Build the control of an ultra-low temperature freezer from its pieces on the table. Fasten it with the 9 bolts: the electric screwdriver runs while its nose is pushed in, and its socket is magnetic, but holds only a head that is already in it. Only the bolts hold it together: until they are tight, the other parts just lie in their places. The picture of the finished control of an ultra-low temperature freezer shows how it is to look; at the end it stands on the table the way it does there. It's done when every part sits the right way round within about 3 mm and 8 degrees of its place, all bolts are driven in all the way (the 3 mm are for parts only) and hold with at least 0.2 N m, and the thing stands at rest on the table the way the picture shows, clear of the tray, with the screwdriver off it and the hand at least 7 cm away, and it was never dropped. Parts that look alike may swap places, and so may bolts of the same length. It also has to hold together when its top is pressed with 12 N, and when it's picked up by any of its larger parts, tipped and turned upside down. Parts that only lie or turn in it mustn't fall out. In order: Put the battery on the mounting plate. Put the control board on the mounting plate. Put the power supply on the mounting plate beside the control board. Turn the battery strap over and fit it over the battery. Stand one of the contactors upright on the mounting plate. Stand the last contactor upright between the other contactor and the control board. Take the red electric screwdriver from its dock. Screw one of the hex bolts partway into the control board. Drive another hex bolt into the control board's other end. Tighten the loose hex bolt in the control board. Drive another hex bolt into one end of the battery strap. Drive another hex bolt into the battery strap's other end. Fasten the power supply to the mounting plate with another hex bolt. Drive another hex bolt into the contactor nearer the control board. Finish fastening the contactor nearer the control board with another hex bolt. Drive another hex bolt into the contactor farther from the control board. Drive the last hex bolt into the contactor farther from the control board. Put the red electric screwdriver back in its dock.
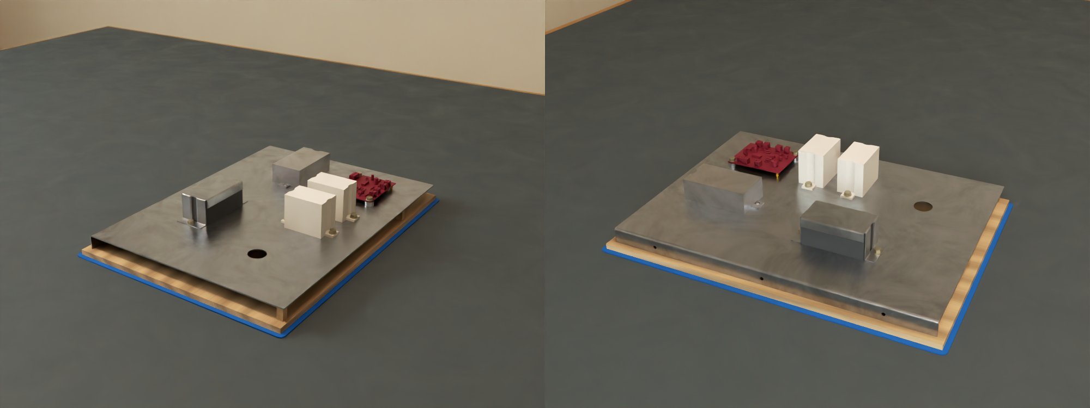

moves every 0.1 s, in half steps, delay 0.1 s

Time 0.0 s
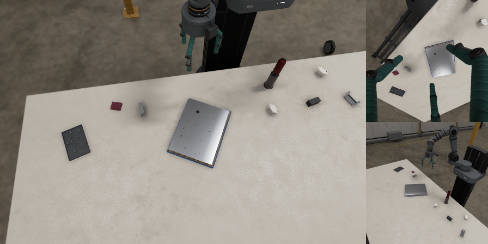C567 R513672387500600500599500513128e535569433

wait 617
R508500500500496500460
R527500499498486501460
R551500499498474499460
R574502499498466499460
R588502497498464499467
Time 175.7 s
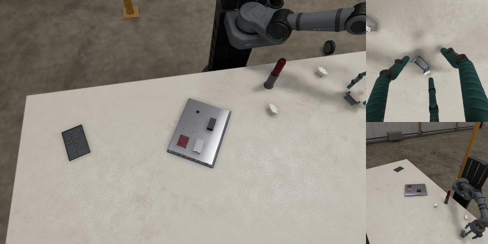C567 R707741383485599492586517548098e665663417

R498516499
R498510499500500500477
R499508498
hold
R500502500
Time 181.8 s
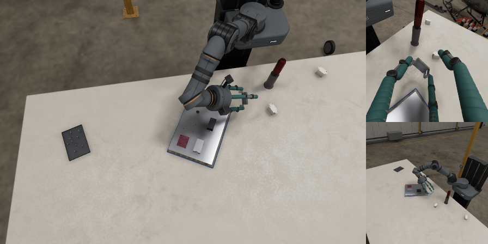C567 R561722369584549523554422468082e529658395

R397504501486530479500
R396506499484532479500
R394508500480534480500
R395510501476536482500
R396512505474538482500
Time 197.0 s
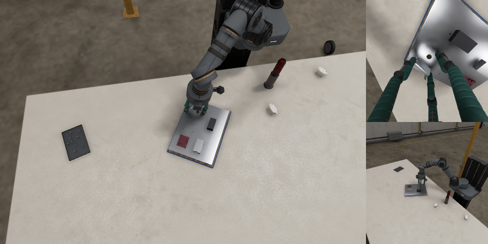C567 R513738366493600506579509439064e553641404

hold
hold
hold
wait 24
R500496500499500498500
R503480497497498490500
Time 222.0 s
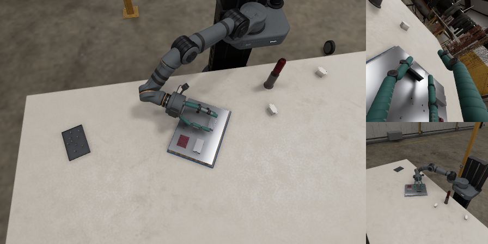C567 R530731348592519465518402493081e502687406

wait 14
B500492500
B500478500
B500463500
B500455500
B500456499
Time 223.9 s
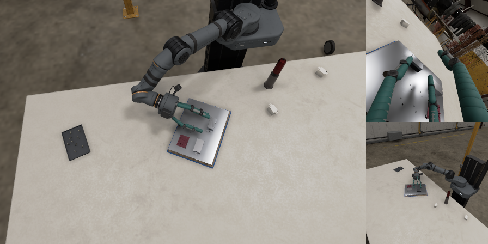C567 R519731347592519465518402493081e494686404

B500466499
B500483500
hold
hold
hold
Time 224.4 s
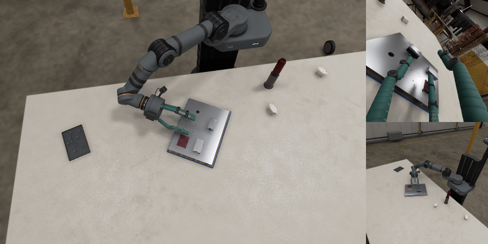C567 R508731345592519465518402493081e480687402

hold
hold
hold
hold
hold
hold
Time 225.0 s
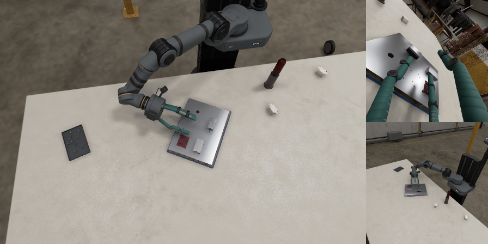C567 R508731345592519465518402493081e480687403

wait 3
R500496500
R502480499
R509466502503500503463
R526472505511502511500
R550488509522504519500
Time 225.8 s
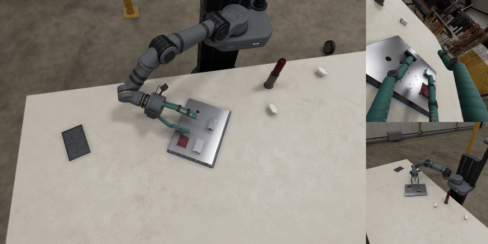C567 R510726346591523465521403490075e482677403

R576498513527508524500
R590500519530508527500
R599502521530508527500
R598504519528508526500
R598506517526510526500
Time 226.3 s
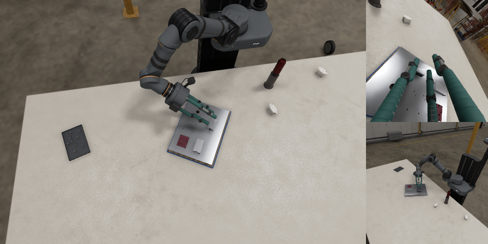C567 R533726350579551466539416464044e508648404

R596506518526510526500
R598506519523512525500
R598506519523512525500
R596506520523514525500
R594508518521514525500
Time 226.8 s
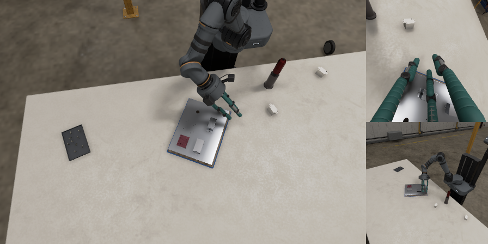C567 R557728355562573470550434444044e535634409

R594508518519516526500
R594510518519516526500
R594512518519518526500
R593514516517518526500
R592514517517520526500
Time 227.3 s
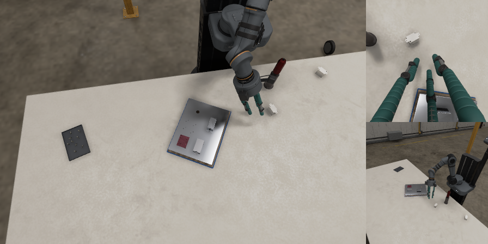C567 R582731360538589477553458426044e566627419

R585514516516520527500
R575516517513520525500
R562518514511518524500
R544522509507516519500
R526524505504512514500
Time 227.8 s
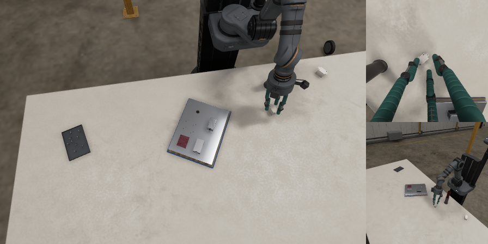C567 R602735364513598484547480414044e589628424

R511516503
hold
hold
hold
hold
hold
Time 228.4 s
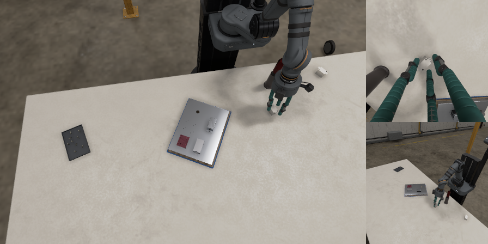C567 R604738364508598484544483412044e593629423

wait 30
R500504500
R499516498502500499500
R499522498
R501522498
R501518498
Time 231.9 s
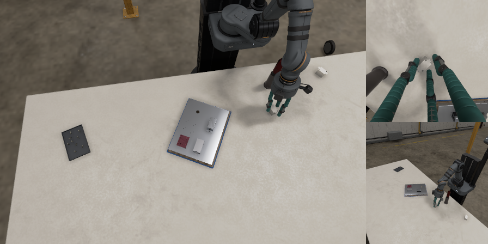C567 R604741364508599485544483412044e594630419

R502514499
R501510498500500500477
hold
R500502500
hold
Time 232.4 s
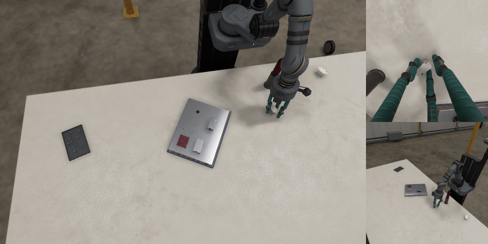C567 R605744363508599486544483412038e594631418

hold
hold
R500500500
R500498500
R500492500
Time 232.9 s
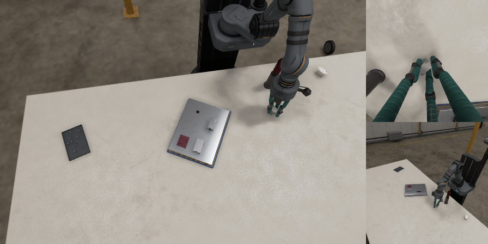C567 R605744364508599486544483412029e594631418

R500484500
R500482500
hold
hold
hold
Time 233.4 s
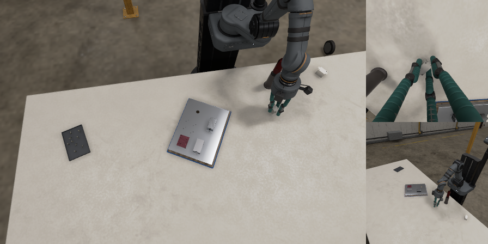C567 R605741364508599485544483412029e594630420

hold
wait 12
R498494499
R491476498506498498500
R478460494513496494500
R453454488522494488500
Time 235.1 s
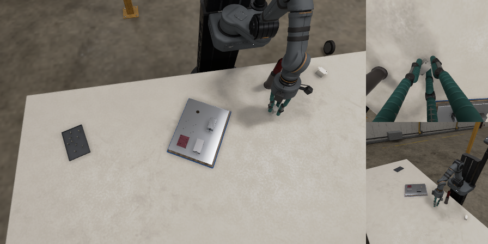C567 R604738363509599488545485412029e591630419

R431458481526492481500
R418466479524490473500
R409472479518490468500
R407476479510492462500
R406482480504494460500
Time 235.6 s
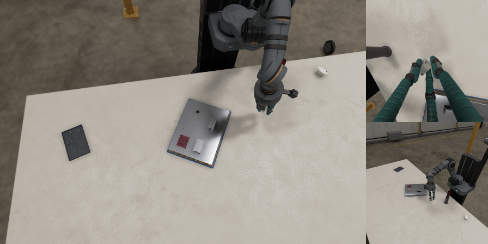C567 R584728358529595508550492413029e568633404

R403486479497496457500
R403488479490498457500
R402490481480500458500
R402492481473502460500
R402494481467506461500
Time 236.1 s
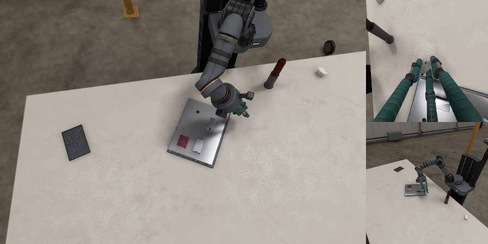C567 R558724353563578502544466417029e535641397

R404498482461510463500
R405502484454514467500
R408504488450518474500
R412506489447522481500
R420508488447524487500
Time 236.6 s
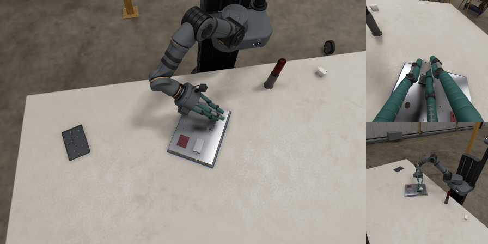C567 R535724349580552472522429433029e511650401

R425512491446526492500
R432516493448528498500
R443522497451528503500
R456524497456528506500
R468526498467524507500e474548519
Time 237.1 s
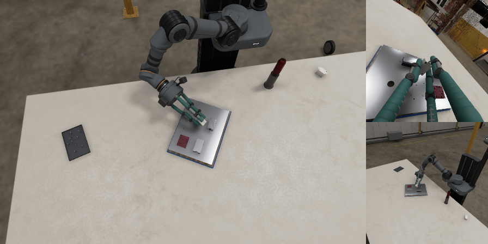C567 R516728347572523434505404472029e492661410

R481524499477516506500
R496520499488508503500
R499516498
R500514500
R500508500
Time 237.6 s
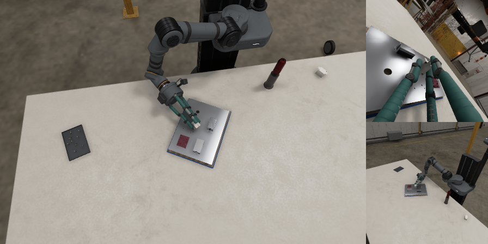C567 R511734346561511422506401490029e487671413

R500504500
R500502500
hold
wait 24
R500502500
R499504498
